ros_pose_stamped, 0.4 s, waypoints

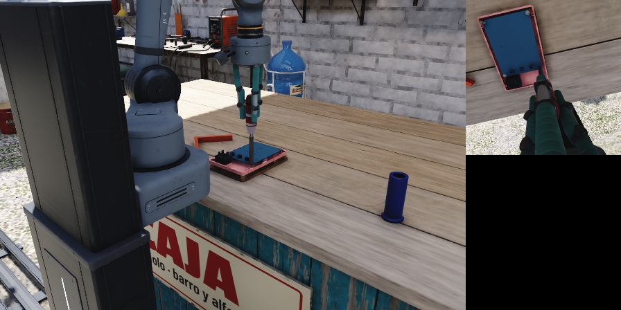R 411 42 937, 2 0 -100, 51 -86 1, 30. Base. Camera -356 -622 1242, 67 64 -38, 69 -73 -2
pose: {position: {x: 0.4105, y: 0.0421, z: 0.9366}, orientation: {x: 0.964, y: 0.267, z: 0.012, w: 0.001}}
gripper: {position: 0.0300}
base: {forward: 0.0000, left: 0.0000, turn_left: 0.000}

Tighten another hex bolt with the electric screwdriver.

pose: {position: {x: 0.4106, y: 0.0429, z: 0.9323}, orientation: {x: 0.964, y: 0.266, z: 0.011, w: 0.001}}
gripper: {position: 0.0004}
base: {forward: 0.0000, left: 0.0001, turn_left: 0.000}
